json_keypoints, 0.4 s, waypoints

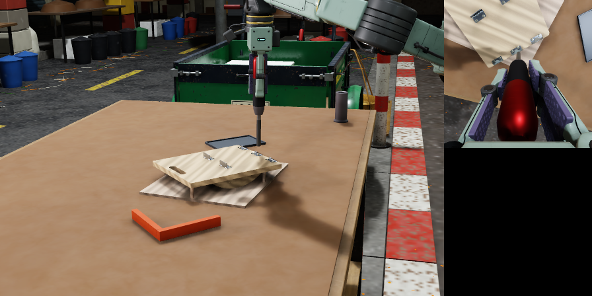R 703 86 207, 2 0 -100, 31 -95 0, 29. Base. Camera 386 1511 483, 27 -92 -28, -96 -27 -2
{"arm": {"points": [701.5, 85.3, 327.2, 695.7, 109.2, 207.2, 710.8, 62.3, 207.2]}, "base": [0.0, 0.0, 0.000]}

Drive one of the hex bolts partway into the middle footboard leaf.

{"arm": {"points": [715.7, 93.0, 318.7, 711.8, 110.5, 198.8, 722.6, 77.2, 198.7]}, "base": [0.0, -0.3, 0.000]}
